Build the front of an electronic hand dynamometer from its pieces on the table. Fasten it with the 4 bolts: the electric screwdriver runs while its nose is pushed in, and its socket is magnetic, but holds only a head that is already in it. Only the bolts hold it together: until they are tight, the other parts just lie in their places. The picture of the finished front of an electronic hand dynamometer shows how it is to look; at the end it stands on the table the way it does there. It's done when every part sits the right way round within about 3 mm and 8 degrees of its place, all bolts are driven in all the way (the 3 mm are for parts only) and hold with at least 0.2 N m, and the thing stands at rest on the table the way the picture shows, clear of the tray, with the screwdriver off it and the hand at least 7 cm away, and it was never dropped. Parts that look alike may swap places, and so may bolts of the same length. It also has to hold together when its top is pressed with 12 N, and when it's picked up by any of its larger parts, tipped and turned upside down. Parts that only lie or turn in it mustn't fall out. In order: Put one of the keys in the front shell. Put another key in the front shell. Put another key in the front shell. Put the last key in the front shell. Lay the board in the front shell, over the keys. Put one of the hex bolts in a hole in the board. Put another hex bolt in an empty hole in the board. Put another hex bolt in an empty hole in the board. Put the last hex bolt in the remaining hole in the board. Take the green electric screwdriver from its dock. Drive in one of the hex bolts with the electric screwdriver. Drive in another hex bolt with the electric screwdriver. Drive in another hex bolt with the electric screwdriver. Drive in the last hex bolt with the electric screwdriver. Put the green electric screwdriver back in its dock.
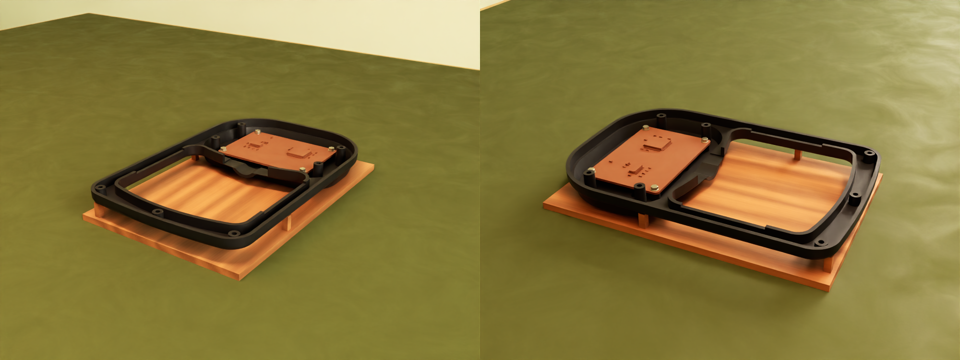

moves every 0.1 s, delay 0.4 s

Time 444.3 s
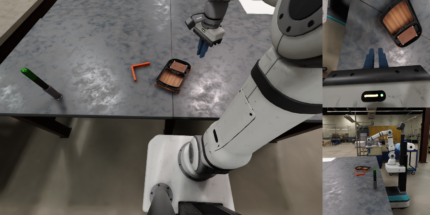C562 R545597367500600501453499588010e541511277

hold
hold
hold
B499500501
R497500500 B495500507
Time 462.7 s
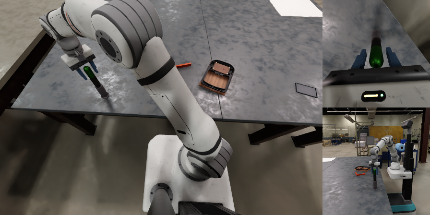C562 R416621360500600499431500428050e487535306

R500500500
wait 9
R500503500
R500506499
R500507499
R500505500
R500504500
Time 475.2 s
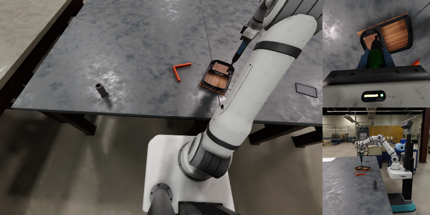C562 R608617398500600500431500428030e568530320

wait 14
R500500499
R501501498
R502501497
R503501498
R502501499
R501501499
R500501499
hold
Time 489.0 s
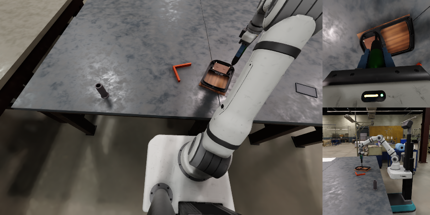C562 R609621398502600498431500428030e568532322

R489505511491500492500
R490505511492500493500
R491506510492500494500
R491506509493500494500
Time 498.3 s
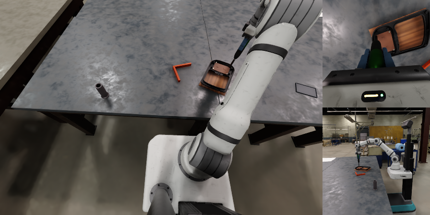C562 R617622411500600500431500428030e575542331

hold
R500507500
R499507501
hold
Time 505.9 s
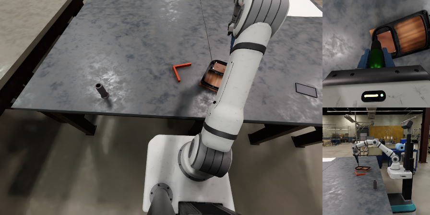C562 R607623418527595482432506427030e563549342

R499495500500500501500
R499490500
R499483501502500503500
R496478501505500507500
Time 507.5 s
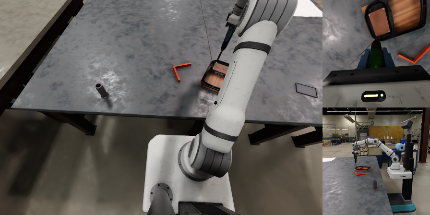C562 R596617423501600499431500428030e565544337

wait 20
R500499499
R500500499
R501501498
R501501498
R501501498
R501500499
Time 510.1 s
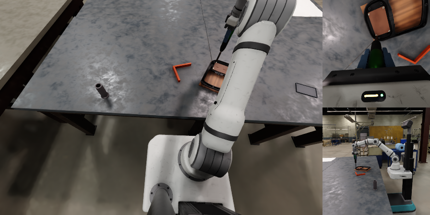C562 R596618423501600499431500428030e565544337

R501500500
R501500500
R500500500
R500500499
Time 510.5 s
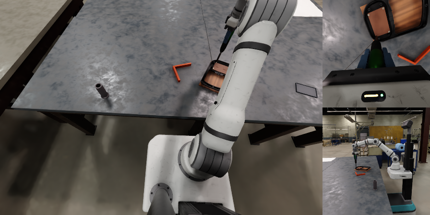C562 R597619423501600499431500428030e566544337

hold
R500500500
hold
hold
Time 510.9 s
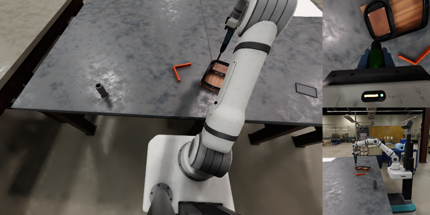C562 R597620423501600499431500428030e566544337

hold
R500499499
hold
hold
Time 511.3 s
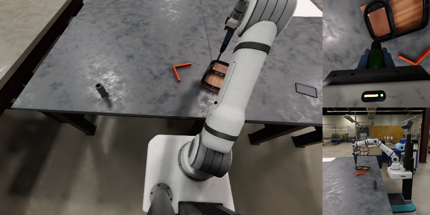C562 R597620423501600499431500428030e566544337

hold
hold
R500499500
R500502500
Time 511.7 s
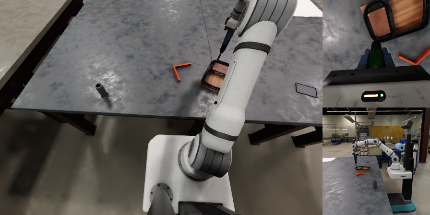C562 R597620422501600499431500428030e566544337

R500505500
R500508500
R500509500
hold
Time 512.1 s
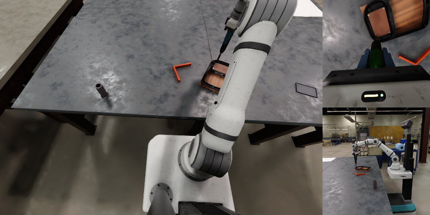C562 R597620423501600499431500428030e566544337

hold
R500507500
hold
R500508500
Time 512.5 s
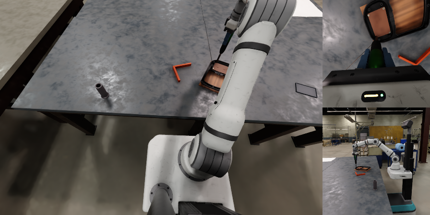C562 R597621423501600499431500428030e566545338

hold
hold
hold
R500508500
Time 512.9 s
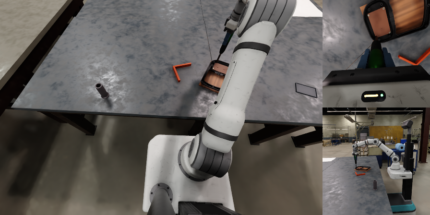C562 R597621423501600499431500428030e566545338

hold
hold
hold
hold
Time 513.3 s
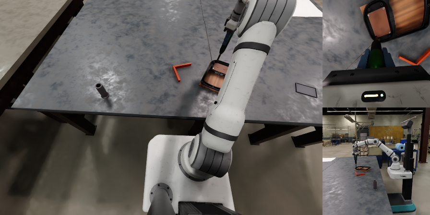C562 R597622423501600499431500428030e566545338

hold
hold
hold
R500508500
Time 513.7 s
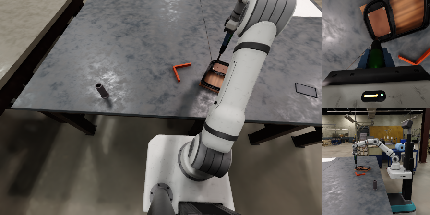C562 R597622423501600499431500428030e566545338

hold
hold
hold
R500508500
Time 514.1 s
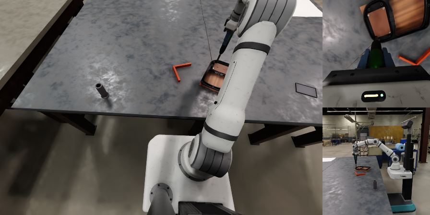C562 R597622423501600499431500428030e566545338

hold
R500508500
hold
R500508500
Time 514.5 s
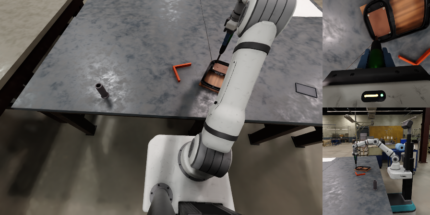C562 R597622423501600499431500428030e566545338

hold
R500508500
hold
R500508500
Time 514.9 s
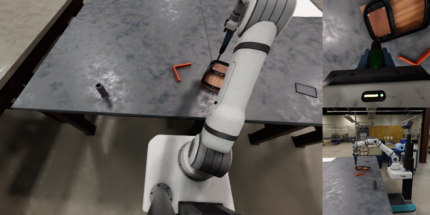C562 R597622423501600499431500428030e566545338

hold
R500509500
hold
hold
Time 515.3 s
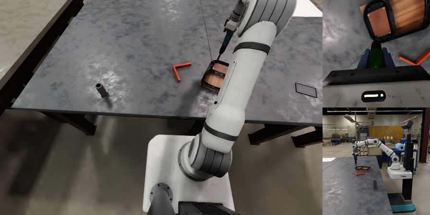C562 R597622423501600499431500427030e566545338

hold
hold
hold
hold
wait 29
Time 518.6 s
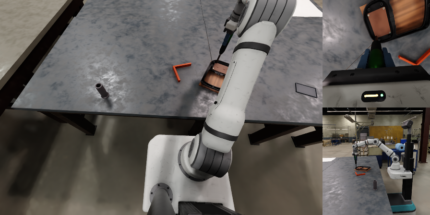C562 R597622423501600499431500428030e566545338

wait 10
R500508500
R500505500
R500503499500500501500
R501501497502500501500
R502502494504500502500
R504503491507500504500
R505504489508500505500
R506504487509500505500
R506505486510501505500
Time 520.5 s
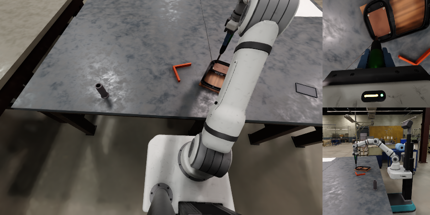C562 R598621421500600502431502428030e566542335

R507506486510501506500
R507506486510501506500
R507507487509500505500
R506506488508500504500
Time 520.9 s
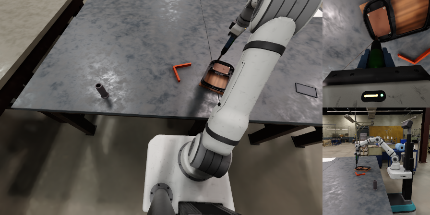C562 R600622416493598516431507428030e568535326

R504507490506500503500
R503505492504501502500
R502503495502500501500
R501499498
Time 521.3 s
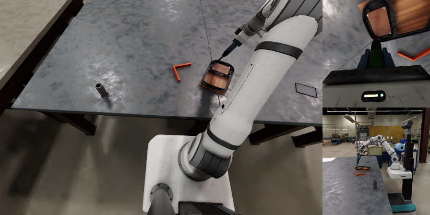C562 R603623411485594531430512430030e570530319

R500495500
R497489500498500498500
R493482502495500497500
R488479504490500495500
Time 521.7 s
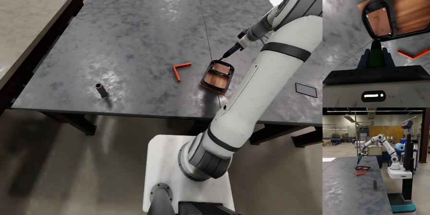C562 R604624409482592536430514430030e571529316

R483482505487500494500
R479487504485501492500
R477492503485501492500
R478496503485500492500
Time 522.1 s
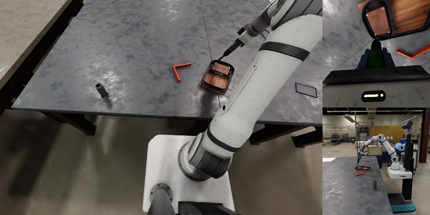C562 R601618410486595528430511429030e568529317

R481503500488500494500
R485508498492500496500
R492509497
R497507498
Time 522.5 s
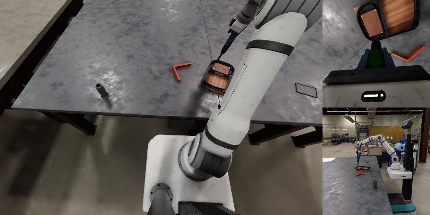C562 R592614411498600506431503428030e562531323

R500504499
R500500499
hold
hold
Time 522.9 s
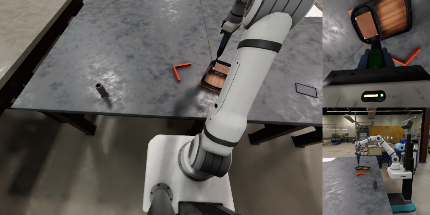C562 R588618410501600499431500428030e560533326

hold
hold
hold
hold
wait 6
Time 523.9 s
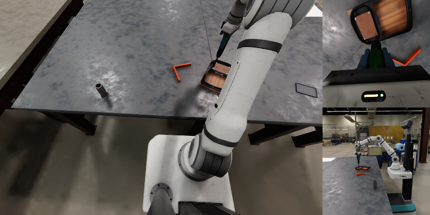C562 R588618410501600499431500428030e560533326

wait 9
R500499499
R501500498
R501500497
R501500497
R500500497
hold
R500500499
R500500499
hold
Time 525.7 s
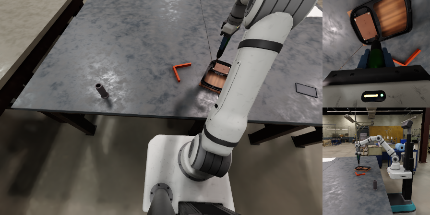C562 R589619409501600499431500428030e560532325

R500500500
R500500500
hold
hold
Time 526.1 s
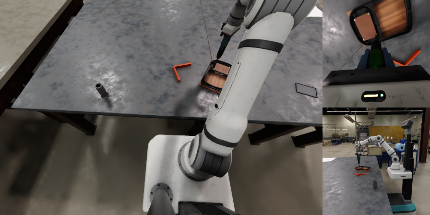C562 R589619409501600499431500428030e560532325

R500500499
hold
hold
R500500500
hold
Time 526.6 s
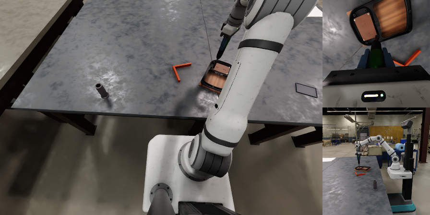C562 R589620409501600499431500428030e560532325

hold
hold
R500501500
R500504500
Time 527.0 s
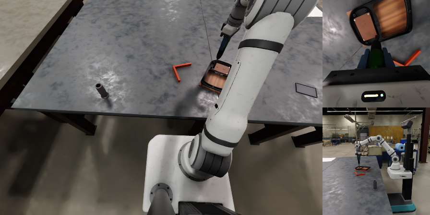C562 R589620409501600500431500428030e560532325

R500506500
R500507500
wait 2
R500505499
hold
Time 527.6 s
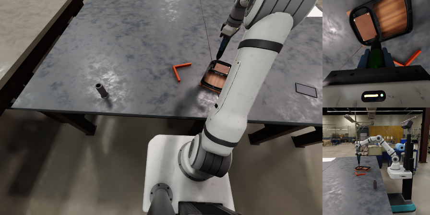C562 R589621409501600500431501428030e560532326

R500506500
hold
hold
hold
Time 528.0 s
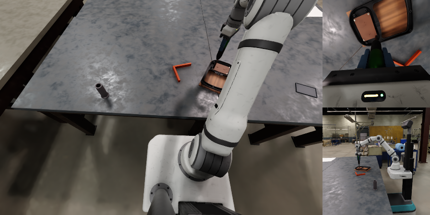C562 R589621409501600500431501428030e560532326

R500506500
hold
hold
hold
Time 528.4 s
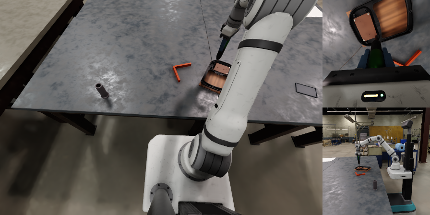C562 R589621409501600500431501428030e560532326

hold
hold
hold
hold
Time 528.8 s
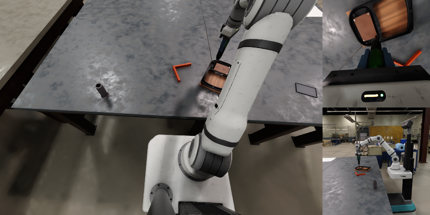C562 R589621409501600500431501428030e560532326

R500505500
hold
R500505499
R500506499
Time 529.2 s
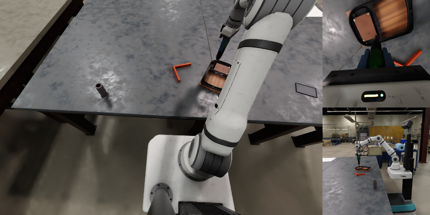C562 R589622409501600500431501428030e560532326

hold
R500506500
hold
hold
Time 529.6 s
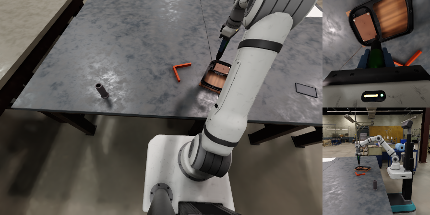C562 R589622409501600500431501428030e560532326

R500506500
hold
R500507500
hold
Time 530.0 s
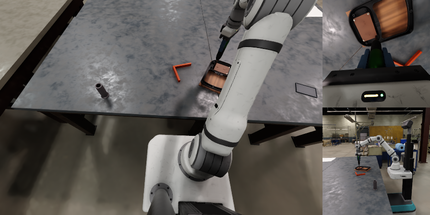C562 R589622409501600500431501428030e560533326

R500506500
hold
hold
hold
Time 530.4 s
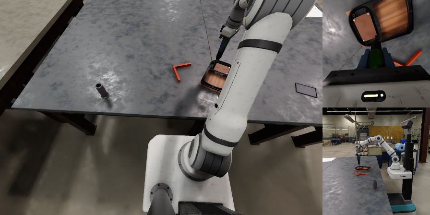C562 R589622409501600500431501428030e560533326

hold
hold
hold
hold
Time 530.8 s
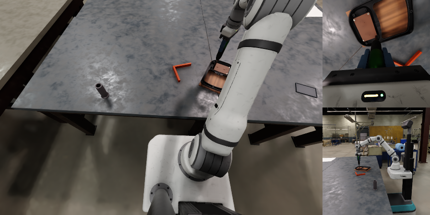C562 R589622409501600500431501428030e560533326

hold
hold
hold
hold
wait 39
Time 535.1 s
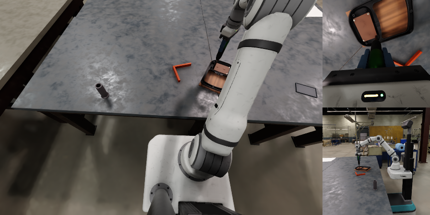C562 R589622409501600500431501428030e560533326

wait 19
R500504500
R500501500
R498500499500500499500
R495500498501500497500
R492501496502500495500
R489502494504500493500
R487502493505500491500
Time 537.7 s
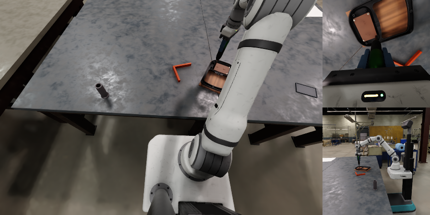C562 R589622409501600499431501428030e560532326

R486503493505500490500
R486505493505500490500
R486505493505500490500
R487505493505500491500
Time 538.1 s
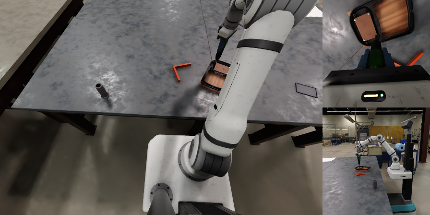C562 R585622408511599504431511428030e555528321

R488506494504500492500
R490505495503500493500
R491504496503500495500
R495502497502500497500
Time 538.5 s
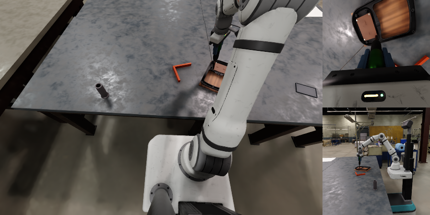C562 R579623405527596512434527430030e549523316

R497499498
R499494499
R499488499
R497477499
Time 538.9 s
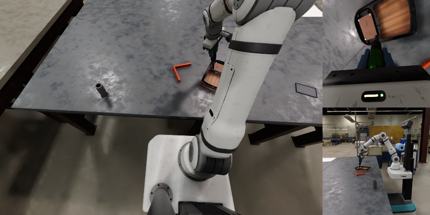C562 R575624403537591517438538432030e545522313

R495467498500500499500
R487459496500500500500
R478456493
R467459490499500502500
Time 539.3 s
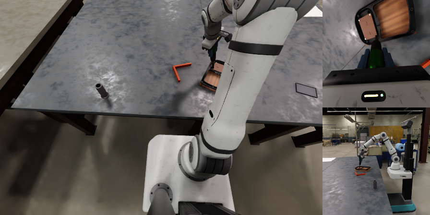C562 R575621402537591517438538431030e545521311

R457466488499500502500
R451475488499500503500
R447481487498500504500
R446487485498500504500
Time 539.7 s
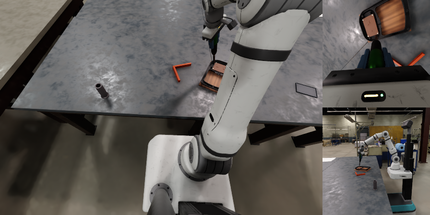C562 R568605400536592517438537431030e541517302

R444491485498500504500
R443494485498500505500
R444495486498500505500
R445496486498500505500
